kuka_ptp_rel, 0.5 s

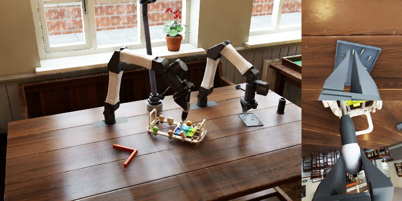R joints 45 11 86 39 89 0, 380 27 192, 48 50 -72, -72 70 0, 34. L joints -33 9 115 56 90 -45, 268 469 33, 0 -1 -100, 21 98 0, 9. Camera 1708 -642 952, -84 30 -44, 34 94 -1

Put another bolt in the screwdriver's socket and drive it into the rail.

R: PTP_REL {A1 0.21, A2 -4.27, A3 6.91, A4 -5.43, A5 0.37, A6 0.02}
R: GRIP(24.0)
L: PTP_REL {A1 -0.30, A2 1.55, A3 0.58, A4 -1.80, A5 0.16, A6 -0.75}
